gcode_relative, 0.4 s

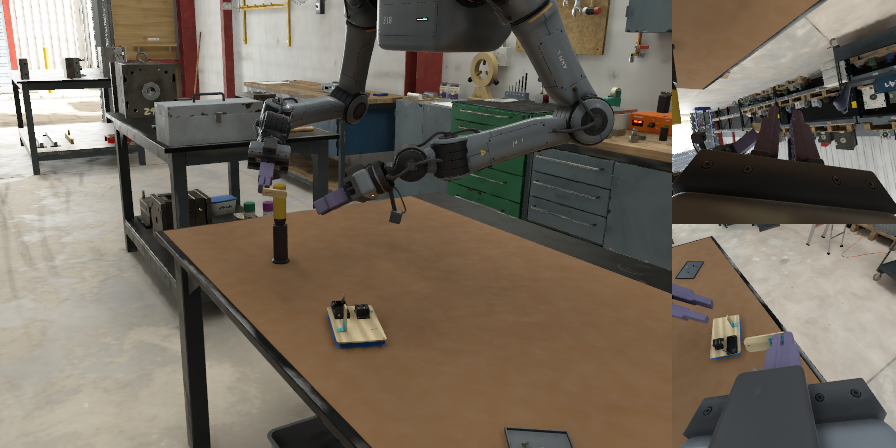R 416 -61 263, 46 73 -50, 88 -45 14, 2. L 343 82 240, 72 -50 -48, 68 67 31, 17. Base. Camera 944 1218 594, -47 -84 -29, -87 49 1

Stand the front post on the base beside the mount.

T1 G91 G1 X-13.3 Y36.3 Z17.5 A10.5 B3.0 C-2.2 S0.3
T2 G91 G1 X-1.8 Y-25.8 Z30.7 A-25.5 B9.9 C8.4 S16.6
